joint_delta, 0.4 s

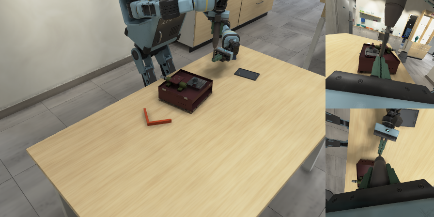R joints 126 14 -90 90 105 -93 138, 461 -11 1104, 0 0 -100, 87 49 0, 36. L joints 53 31 -53 89 -46 48 -91, 461 0 921, -2 -100 -2, -100 2 1, 2. Torso joints 459. Base. Camera 1332 -1324 1768, -55 55 -62, 71 70 0

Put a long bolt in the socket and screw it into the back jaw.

R497500498503496503502464 L491494511495512509485498 B500500500
